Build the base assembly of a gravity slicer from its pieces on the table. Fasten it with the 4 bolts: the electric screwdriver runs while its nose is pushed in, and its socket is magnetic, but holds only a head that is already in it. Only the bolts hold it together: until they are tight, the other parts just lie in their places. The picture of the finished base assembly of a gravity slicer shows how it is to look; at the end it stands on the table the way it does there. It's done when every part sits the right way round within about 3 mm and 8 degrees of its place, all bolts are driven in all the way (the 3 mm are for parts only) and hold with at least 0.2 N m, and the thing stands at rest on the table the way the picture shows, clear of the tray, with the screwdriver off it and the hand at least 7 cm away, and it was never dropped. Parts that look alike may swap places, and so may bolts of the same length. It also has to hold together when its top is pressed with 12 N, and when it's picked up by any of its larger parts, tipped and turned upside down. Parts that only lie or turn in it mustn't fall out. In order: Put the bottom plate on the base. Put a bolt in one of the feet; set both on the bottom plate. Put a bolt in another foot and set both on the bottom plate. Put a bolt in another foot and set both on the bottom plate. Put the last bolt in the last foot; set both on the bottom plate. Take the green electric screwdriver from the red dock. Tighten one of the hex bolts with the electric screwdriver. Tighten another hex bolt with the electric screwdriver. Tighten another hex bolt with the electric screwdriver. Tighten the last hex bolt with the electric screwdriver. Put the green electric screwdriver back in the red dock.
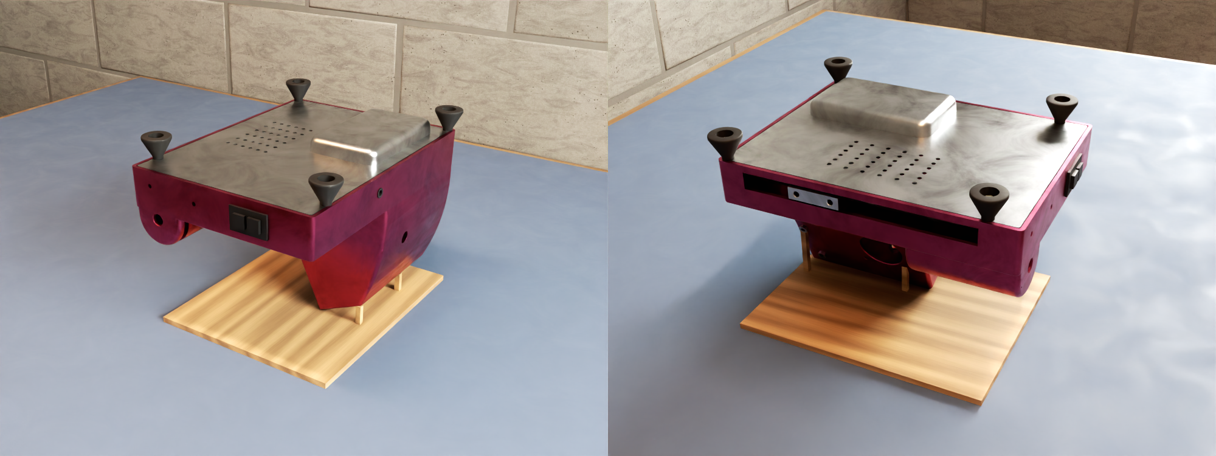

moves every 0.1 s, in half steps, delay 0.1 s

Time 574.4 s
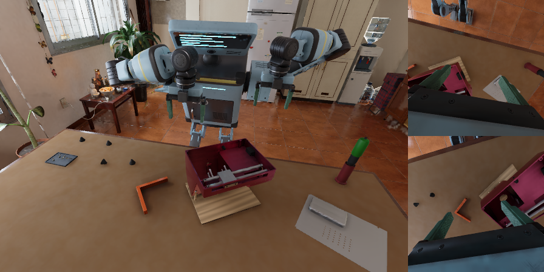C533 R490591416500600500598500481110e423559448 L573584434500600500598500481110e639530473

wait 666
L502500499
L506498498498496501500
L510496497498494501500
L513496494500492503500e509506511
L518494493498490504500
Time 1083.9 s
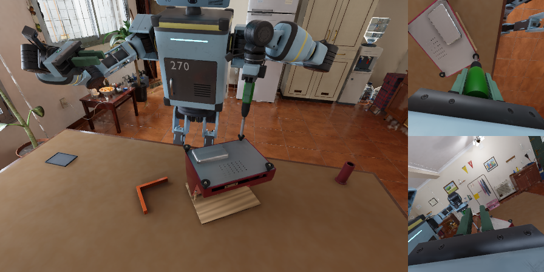C533 R434532393597490479483534408018e377570475 L546572422500600499536501593038e615538449

hold
L500500500
hold
L500502500
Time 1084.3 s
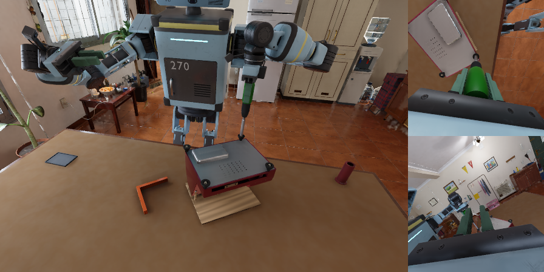C533 R434532393597490479483534407018e377570475 L546572422500600500536501593038e615538449

hold
L500504500
L500506500
R500500500 L500506500
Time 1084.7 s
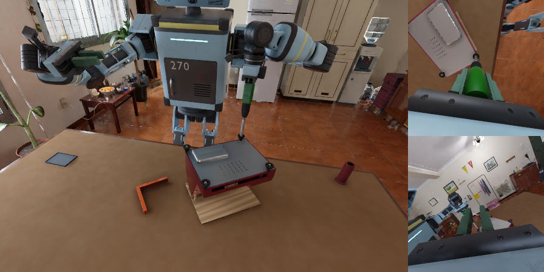C533 R434532393597490478483534408018e377570475 L546572422500600500536501593038e615538449

L500506500
L500506500
L502506499
L502506499
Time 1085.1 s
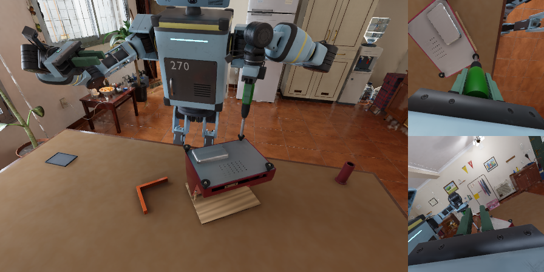C533 R434532393597490479483534408018e377570475 L546573422500600500536500593038e615539449

L499506498
hold
hold
L503506500
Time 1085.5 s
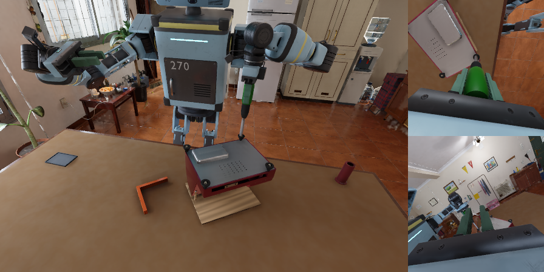C533 R434532393597490479483534408018e377570475 L546573422499600500536501593038e616539449

hold
hold
hold
L498502501
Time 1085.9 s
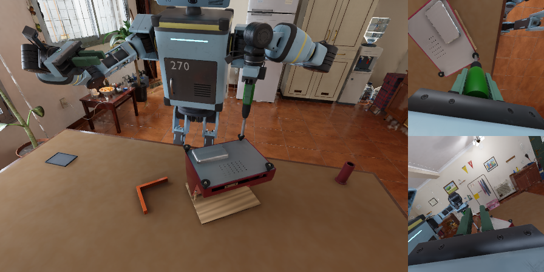C533 R434532393597490478483534408018e377570475 L546573422500600499536501593038e615539449

L501494502
L503488500
L500486497
L500484500
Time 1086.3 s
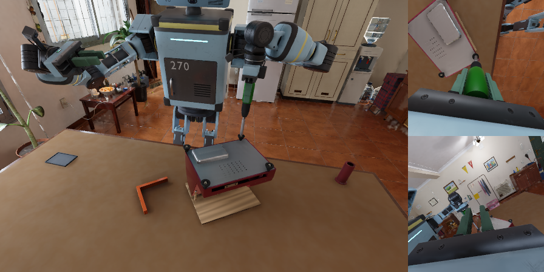C533 R434532393597490479483534408018e377570475 L546572422500600500536500593038e615538449

hold
hold
hold
hold
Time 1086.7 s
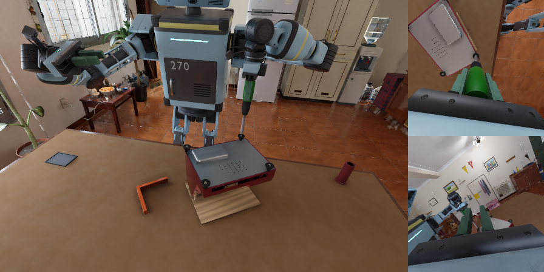C533 R434532393597490479483534407018e377570475 L546570422500600499536501593038e615538449

hold
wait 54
L502498499
L503496497
L507496496
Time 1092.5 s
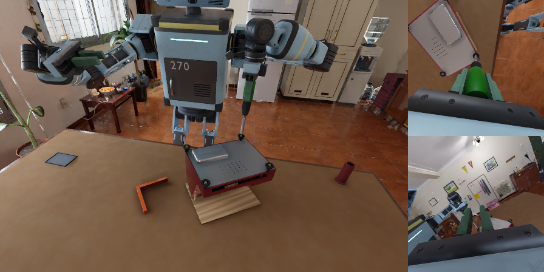C533 R434532393597490479483534408018e377570475 L546570422500600500536501593038e615538449

L507496496
L507498496
L504498499
hold
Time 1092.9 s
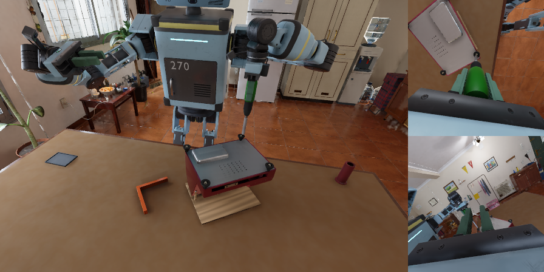C533 R434532393597490479483534408018e377570475 L548570421500600500536501593038e616538449

hold
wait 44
L495500504
L491502505
L491504505
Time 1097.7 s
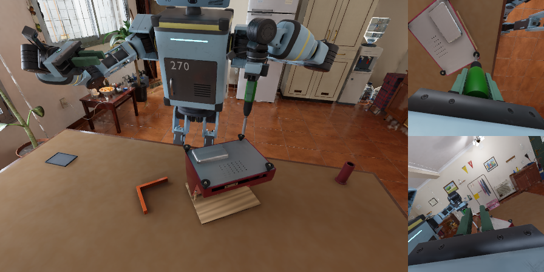C533 R434532393597490479483534408018e377570475 L547570422500600499536501593038e616538449

L493504504
L496504501
L500504500
L500502500
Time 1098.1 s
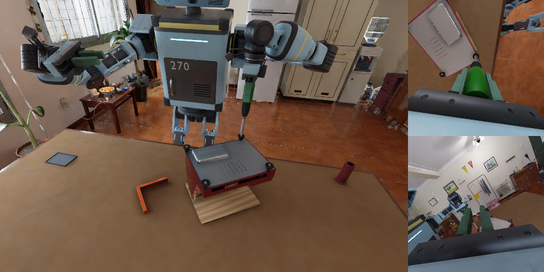C533 R434532393597490479483534408018e377570475 L546572422500600500536501593038e615538449

L500502500
L500502500
L500502500
hold
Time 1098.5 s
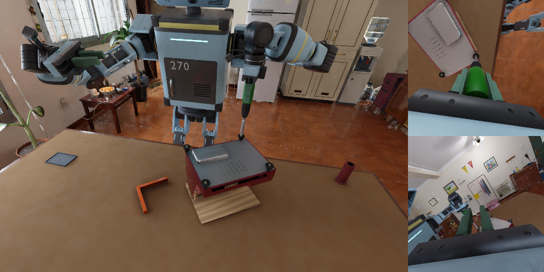C533 R434532393597490479483534408018e377570475 L546572422500600499536501593038e616539449

L500502500
hold
L500504500
hold
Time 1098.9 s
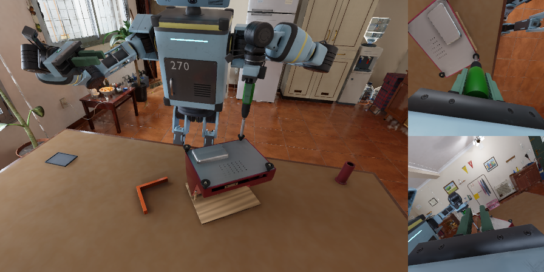C533 R434532393597490478483534408018e377570475 L546573422500600499536501593038e616539449

L500504500
hold
L500504500
hold
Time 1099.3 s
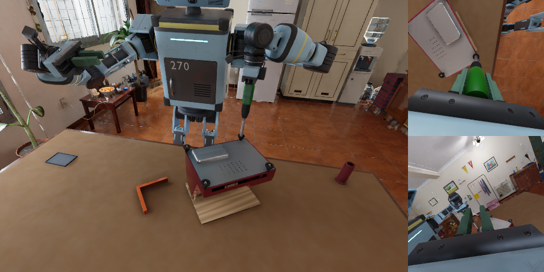C533 R434532393597490479483534407018e377570475 L546573422500600499536501593038e616539449

L500504500
L500504500
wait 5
L500504500
hold
hold
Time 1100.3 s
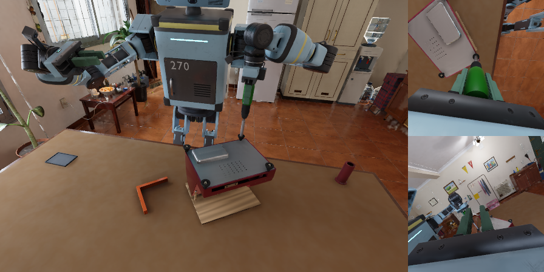C533 R434532393597490479483534408018e377570475 L546574422500600499536501593038e616539449

hold
hold
hold
hold
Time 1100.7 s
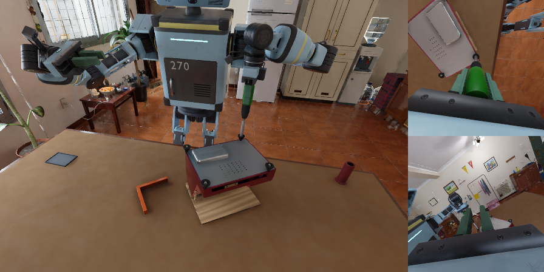C533 R434532393597490479483534407018e377570475 L546574422500600499536501593038e616539449

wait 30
L500506500
L500508500
L500508500
hold
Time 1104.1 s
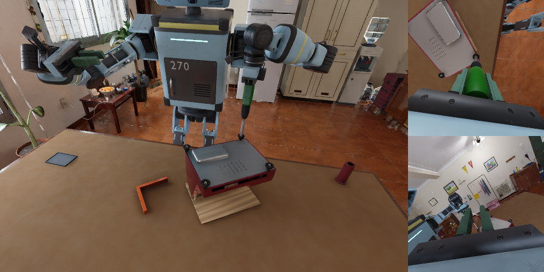C533 R434532393597490479483534407018e377570475 L546574422500600499536501593038e616539449

L499506498
L499508498
hold
hold
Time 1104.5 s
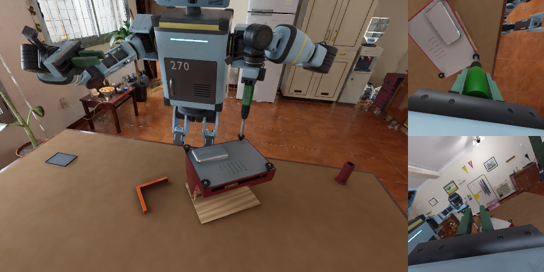C533 R434532393597490479483534408018e377570475 L546574422500600500536500593038e615539449

hold
L500506500
hold
hold
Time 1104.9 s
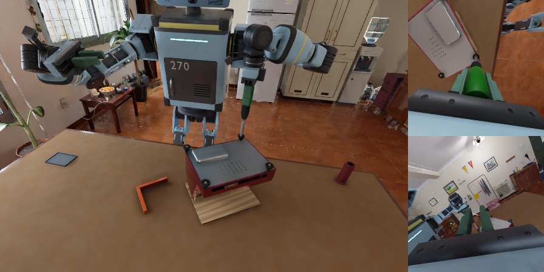C533 R434532393597490479483534408018e377570475 L546574422500600500536500593038e616540449

hold
L500506500
hold
L500506500
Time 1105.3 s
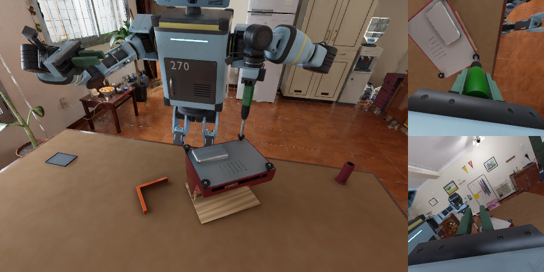C533 R434532393597490479483534407018e377570475 L546574422500600499536501593038e616540449

L500508500
hold
hold
hold
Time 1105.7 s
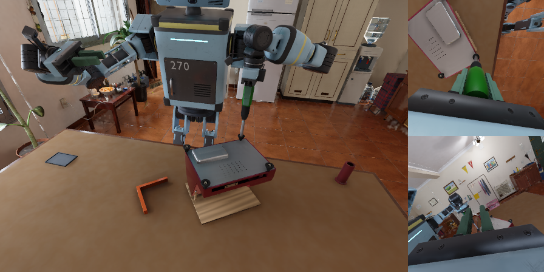C533 R434532393597490479483534407018e377570475 L546575422500600499536501593038e616540449

L500508500
hold
hold
L500508500
